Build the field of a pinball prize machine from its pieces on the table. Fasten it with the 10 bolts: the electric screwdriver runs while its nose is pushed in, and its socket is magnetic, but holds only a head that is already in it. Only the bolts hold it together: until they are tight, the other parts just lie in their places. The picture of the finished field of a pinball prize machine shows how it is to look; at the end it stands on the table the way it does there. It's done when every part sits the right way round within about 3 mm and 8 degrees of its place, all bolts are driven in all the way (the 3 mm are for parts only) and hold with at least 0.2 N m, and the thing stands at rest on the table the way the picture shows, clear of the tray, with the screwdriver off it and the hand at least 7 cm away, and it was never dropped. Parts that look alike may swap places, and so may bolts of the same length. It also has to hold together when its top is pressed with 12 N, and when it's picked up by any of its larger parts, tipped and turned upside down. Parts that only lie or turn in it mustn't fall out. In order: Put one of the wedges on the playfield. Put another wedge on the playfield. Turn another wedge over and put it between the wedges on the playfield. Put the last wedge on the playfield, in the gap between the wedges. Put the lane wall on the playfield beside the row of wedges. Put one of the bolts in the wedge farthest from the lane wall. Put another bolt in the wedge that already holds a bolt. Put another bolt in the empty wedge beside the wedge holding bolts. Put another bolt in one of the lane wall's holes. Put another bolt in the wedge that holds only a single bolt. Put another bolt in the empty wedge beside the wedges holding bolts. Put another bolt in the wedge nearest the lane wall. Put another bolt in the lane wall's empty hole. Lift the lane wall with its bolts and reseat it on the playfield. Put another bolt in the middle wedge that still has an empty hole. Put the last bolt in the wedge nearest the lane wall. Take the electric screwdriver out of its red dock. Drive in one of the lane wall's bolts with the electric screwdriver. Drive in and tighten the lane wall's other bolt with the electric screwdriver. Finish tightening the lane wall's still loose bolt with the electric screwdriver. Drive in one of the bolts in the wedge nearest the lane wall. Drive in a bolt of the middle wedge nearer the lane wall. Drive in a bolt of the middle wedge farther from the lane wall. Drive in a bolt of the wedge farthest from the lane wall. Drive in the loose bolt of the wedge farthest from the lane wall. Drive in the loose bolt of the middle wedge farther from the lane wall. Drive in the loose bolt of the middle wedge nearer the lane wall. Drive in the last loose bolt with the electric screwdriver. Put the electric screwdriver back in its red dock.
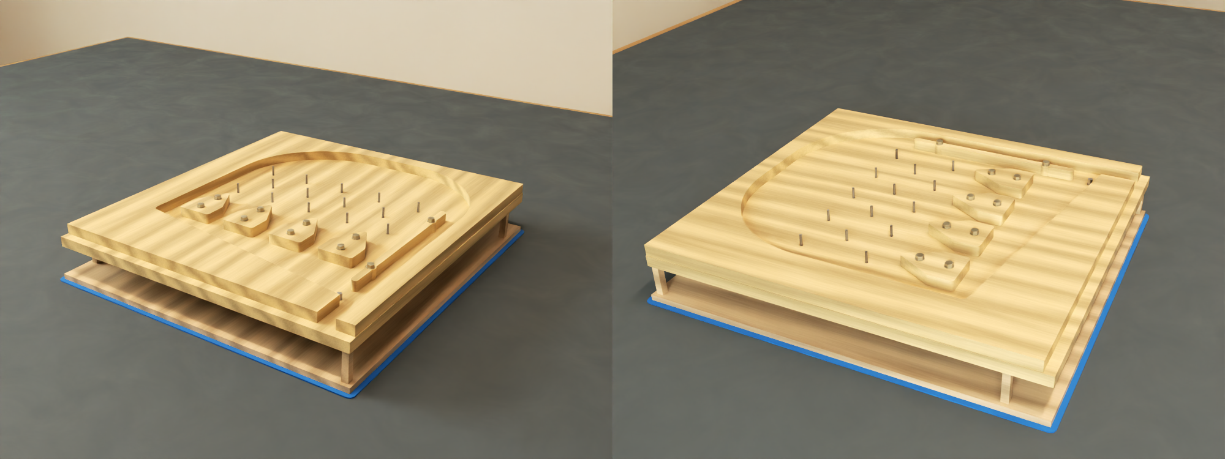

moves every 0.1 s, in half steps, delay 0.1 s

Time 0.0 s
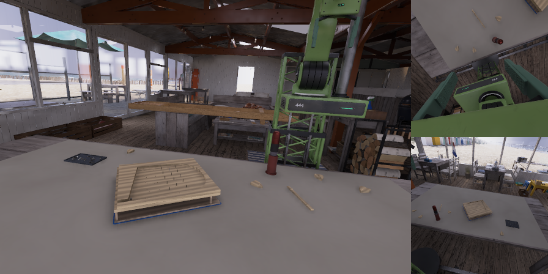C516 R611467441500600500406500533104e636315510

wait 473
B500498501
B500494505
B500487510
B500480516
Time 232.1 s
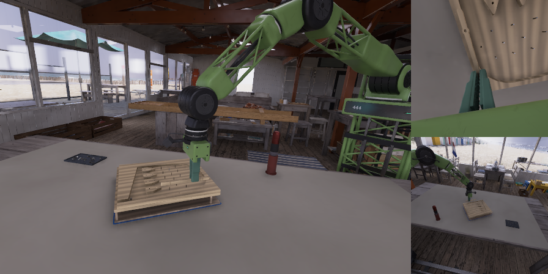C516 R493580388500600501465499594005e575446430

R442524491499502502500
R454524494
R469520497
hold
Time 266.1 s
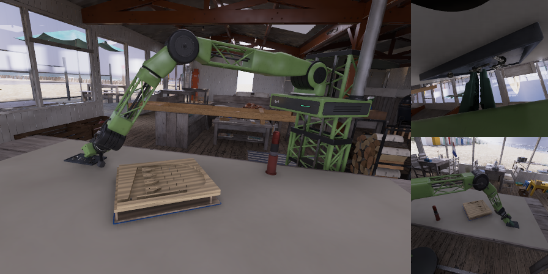C516 R363595479430553548444500417006e474470472

R512468493496502495500
R523462486494502491500
R537458479491502485500
R552462472487504480500
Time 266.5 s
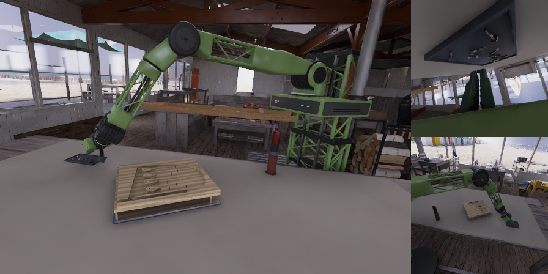C516 R366589478432556547443499418006e476462471

R564468463483506475500
R572478459481506471500
R577484455479506470500
R580488454479506470500
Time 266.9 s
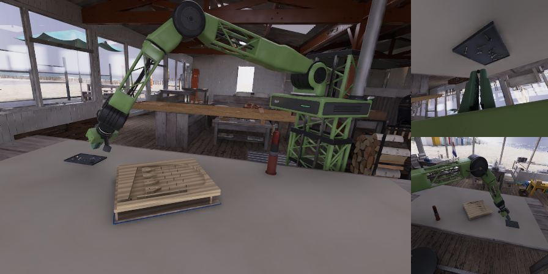C516 R379582470444571542441500419006e480445469

R578490453480504468500
R580492454478504467500
R580494454478506467500
R580494454477506469500
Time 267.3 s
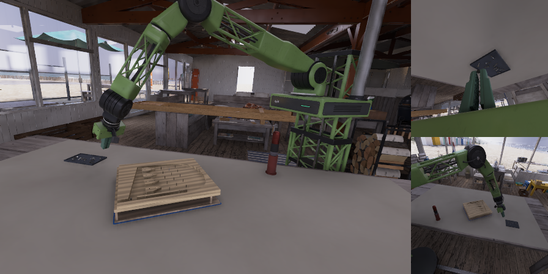C516 R395580461462587532438502421006e485433467

R580494454477506469500
R578496453478506467500
R579496451480506468500
R579500451479504470500
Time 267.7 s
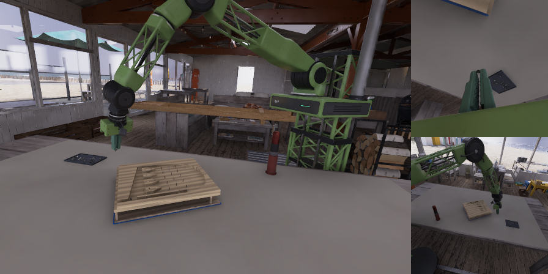C516 R412578451483597519435503424006e488426466

R581498452477504469500
R580500454478506467500
R578502453478506467500
R579506451477506469500
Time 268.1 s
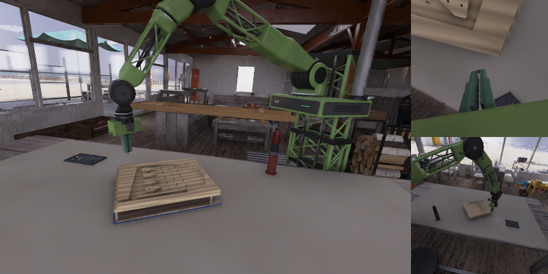C516 R429578441505600505434507425006e489422465

R579508451477506469500
R574510455479504470500
R566512461481504474500
R554514468484504477500
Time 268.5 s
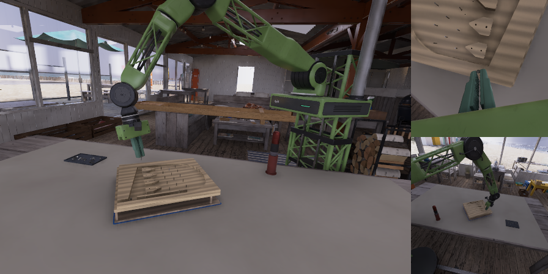C516 R445580431526596490433510426006e489424464

R543516473488504482500
R527514484492502487500
R513508494
hold
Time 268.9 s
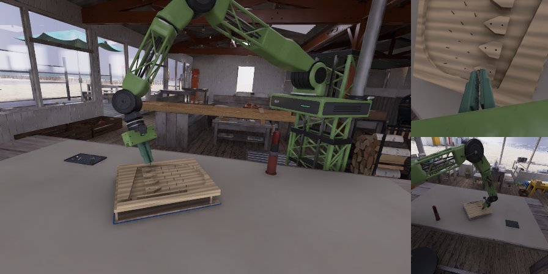C516 R454582426537591481433512427006e488428463

R500500500
hold
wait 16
R500502500
R499506502
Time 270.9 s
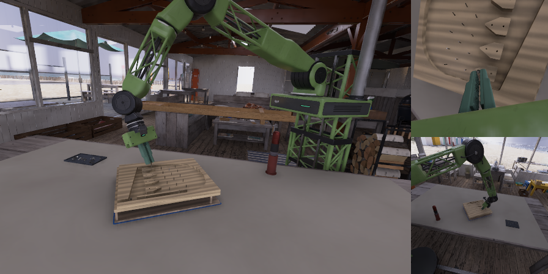C516 R455583426538590480433512427006e488428463

R499508502
R499506502
R500504500
R500506500
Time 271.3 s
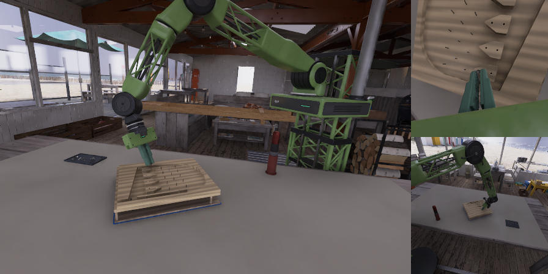C516 R455584426538590480433512427006e488429463

R500506500
R500506500
R500504500
hold
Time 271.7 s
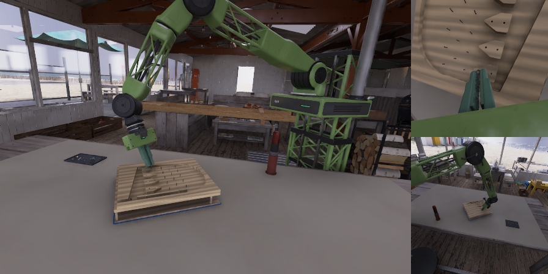C516 R455585426538590480433512427006e487430463

hold
R500502500
hold
hold
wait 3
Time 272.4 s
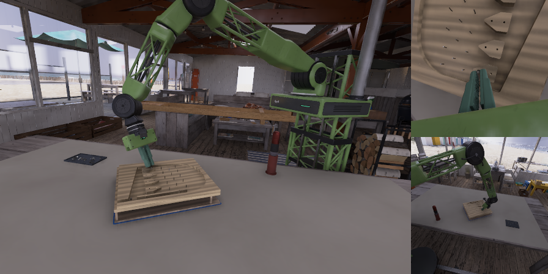C516 R455585426538590480433512427006e487430463

hold
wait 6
R500502500498500499514
R500504500498500499506
hold
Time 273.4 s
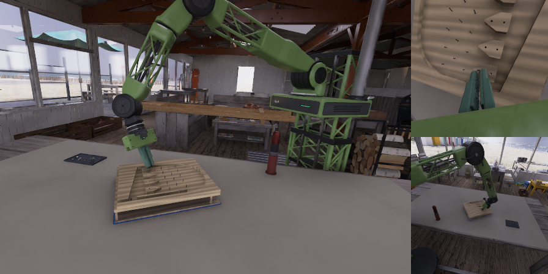C516 R455586426538590480433512427009e487431463

hold
hold
hold
hold
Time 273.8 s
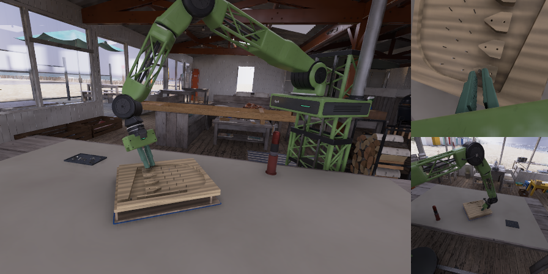C516 R455586426538590480433512427012e487431463

hold
hold
hold
hold
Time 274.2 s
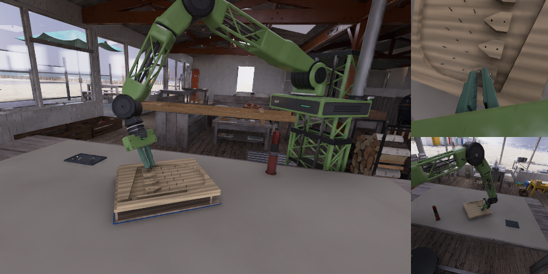C516 R455586426538590480433512427012e487431463

hold
hold
hold
hold
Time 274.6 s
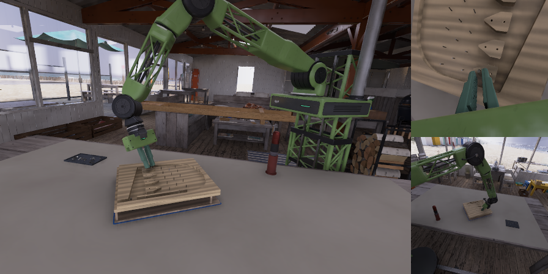C516 R455586426538590480433512427012e487431463

hold
hold
hold
hold
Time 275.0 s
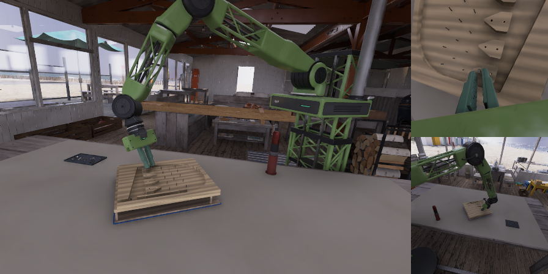C516 R455586426538590480433512427012e487431463

hold
hold
hold
hold
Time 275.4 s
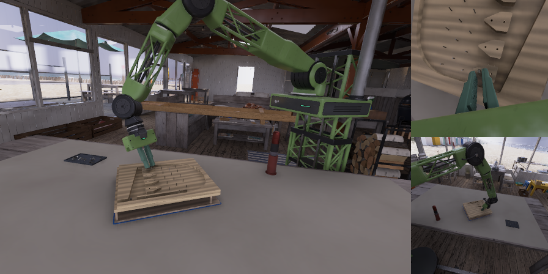C516 R455586426538590480433512427012e487431463

hold
hold
hold
hold
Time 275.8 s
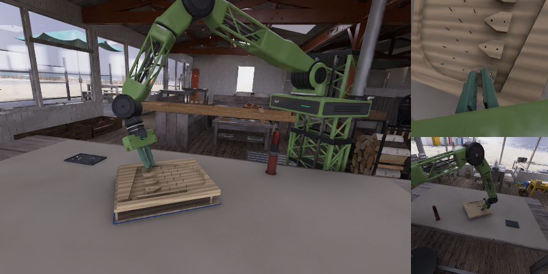C516 R455586426538590480433512427012e487431463

hold
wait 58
R500496500
R500488500
R499480502500502500500
